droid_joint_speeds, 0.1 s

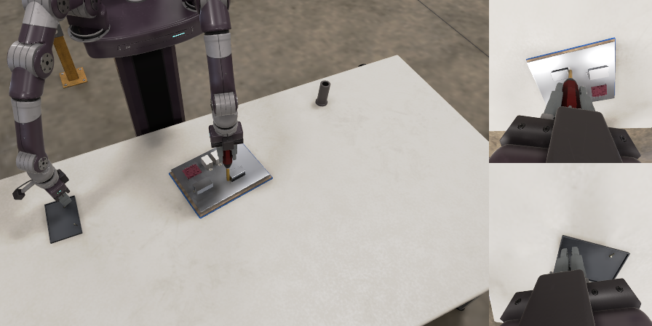R joints 38 62 48 42 5 33 -155, 398 -438 32, -4 8 -100, 92 40 0, 8. L joints -14 66 0 80 -1 33 1, 535 71 155, 2 1 -100, -25 -97 -1, 31. Torso joints 826. Base. Camera 1300 -242 1193, -55 27 -79, 42 91 2

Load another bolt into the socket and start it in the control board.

[-0.03, 0.01, 0.05, 0.00, -0.10, -0.12, -0.73, 0.90, 0.00, 0.00, 0.00, 0.00, 0.00, 0.00, 0.00, 1.00, 0.000, 0.000, 0.000, 0.00]
